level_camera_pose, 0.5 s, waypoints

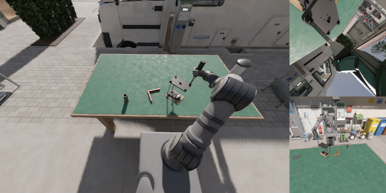R 392 467 589, 30 13 95, -95 15 28, 0, tips 30 52 87, 16 28 62, 5 28 61. Base. Head 1 55. Camera 799, 0 82 58, 100 0 0
R598617397530513595405515528000t500500500i500500500m500500500 B500500500 E500500

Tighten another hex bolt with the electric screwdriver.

R598618397532512594406514530000t498510493i501510483m500509485 E497501
